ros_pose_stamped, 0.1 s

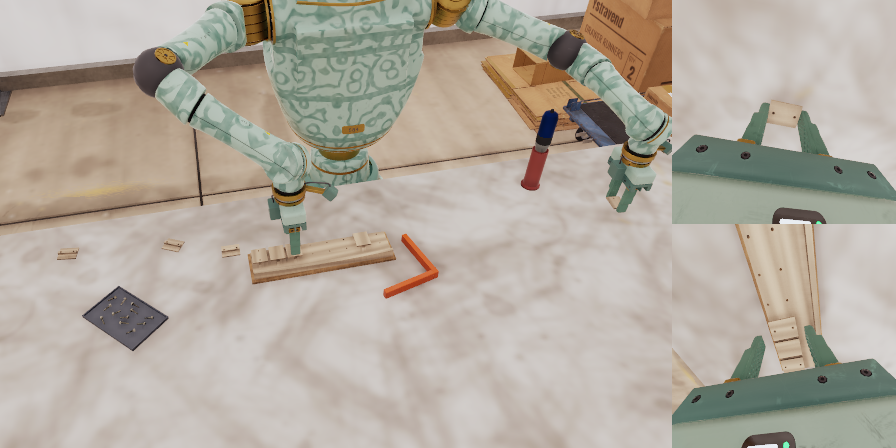R 471 -214 817, 0 0 -100, 100 1 0, 56. L 502 561 806, 0 0 -100, 100 -9 0, 40. Base. Camera 1365 -322 1711, -71 16 -69, 22 98 0
right_pose: {position: {x: 0.4713, y: -0.2141, z: 0.8174}, orientation: {x: -0.704, y: -0.710, z: 0.000, w: 0.000}}
right_gripper: {position: 0.0561}
left_pose: {position: {x: 0.5017, y: 0.5607, z: 0.8058}, orientation: {x: 0.739, y: 0.674, z: 0.000, w: 0.002}}
left_gripper: {position: 0.0401}
base: {forward: 0.0000, left: 0.0000, turn_left: 0.000}

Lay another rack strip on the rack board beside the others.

right_pose: {position: {x: 0.4713, y: -0.2135, z: 0.8205}, orientation: {x: -0.705, y: -0.710, z: 0.001, w: 0.001}}
left_pose: {position: {x: 0.5019, y: 0.5599, z: 0.8352}, orientation: {x: 0.739, y: 0.674, z: 0.000, w: 0.002}}
left_gripper: {position: 0.0296}
